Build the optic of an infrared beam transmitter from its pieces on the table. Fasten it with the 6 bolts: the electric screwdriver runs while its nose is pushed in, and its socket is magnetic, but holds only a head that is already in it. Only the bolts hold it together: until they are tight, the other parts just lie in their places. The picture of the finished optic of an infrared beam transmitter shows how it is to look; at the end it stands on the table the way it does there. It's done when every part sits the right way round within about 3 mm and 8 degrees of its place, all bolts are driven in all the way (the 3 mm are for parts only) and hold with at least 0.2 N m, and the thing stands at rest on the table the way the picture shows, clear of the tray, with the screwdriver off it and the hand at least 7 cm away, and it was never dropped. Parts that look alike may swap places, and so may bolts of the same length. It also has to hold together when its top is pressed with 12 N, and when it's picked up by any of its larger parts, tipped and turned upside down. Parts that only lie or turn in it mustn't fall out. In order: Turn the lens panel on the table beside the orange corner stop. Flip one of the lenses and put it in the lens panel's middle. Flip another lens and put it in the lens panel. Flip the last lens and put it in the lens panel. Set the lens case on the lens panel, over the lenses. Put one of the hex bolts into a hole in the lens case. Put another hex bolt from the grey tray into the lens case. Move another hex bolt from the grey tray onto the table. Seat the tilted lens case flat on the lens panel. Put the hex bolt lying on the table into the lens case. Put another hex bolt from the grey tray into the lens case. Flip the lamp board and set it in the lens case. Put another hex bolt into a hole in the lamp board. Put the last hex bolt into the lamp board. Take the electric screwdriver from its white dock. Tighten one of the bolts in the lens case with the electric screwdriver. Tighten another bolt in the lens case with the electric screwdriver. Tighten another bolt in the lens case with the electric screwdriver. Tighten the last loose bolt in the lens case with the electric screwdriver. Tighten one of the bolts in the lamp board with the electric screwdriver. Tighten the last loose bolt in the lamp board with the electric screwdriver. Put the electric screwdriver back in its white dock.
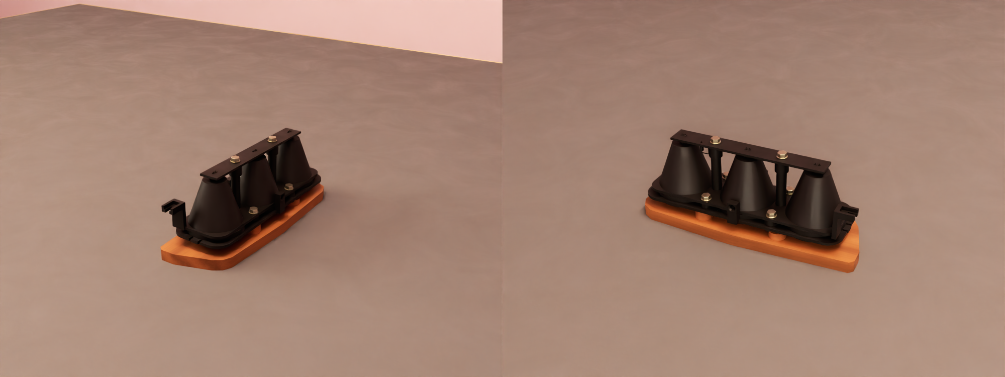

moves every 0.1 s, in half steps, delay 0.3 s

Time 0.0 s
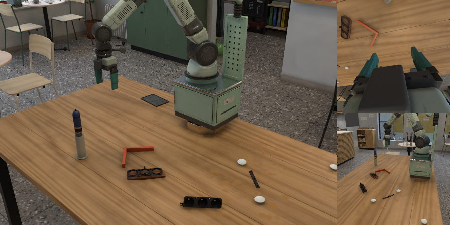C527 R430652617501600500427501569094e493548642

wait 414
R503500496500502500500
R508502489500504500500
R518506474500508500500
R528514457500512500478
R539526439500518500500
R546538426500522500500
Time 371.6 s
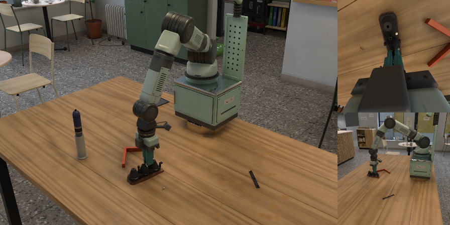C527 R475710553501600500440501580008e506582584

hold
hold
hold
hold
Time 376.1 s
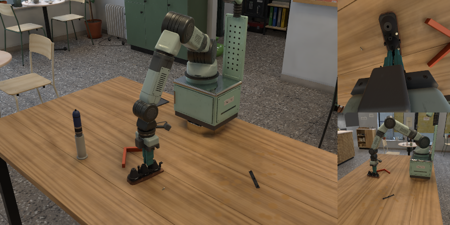C527 R475710553501600500440501580008e506582584

hold
hold
hold
hold
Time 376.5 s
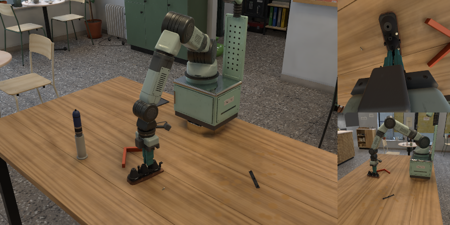C527 R475710553501600500440501580008e506582584

hold
hold
hold
hold
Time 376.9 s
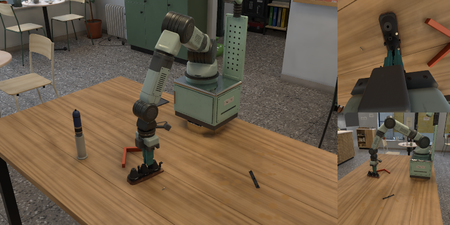C527 R475710553501600500440501580008e506582584

R500502500502500500500
R500504500
R500504500
hold
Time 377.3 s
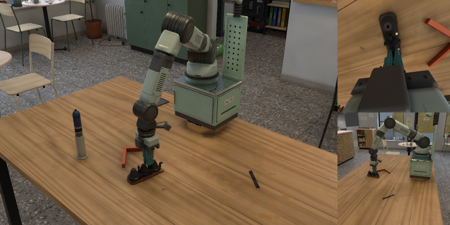C527 R475710553501600500440501580008e506582584

R500502500
hold
R500502500
R500502500
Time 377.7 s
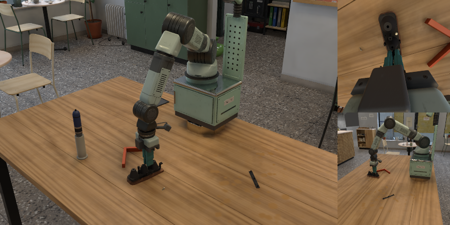C527 R475710553501600501440500580008e506583584

hold
hold
hold
hold
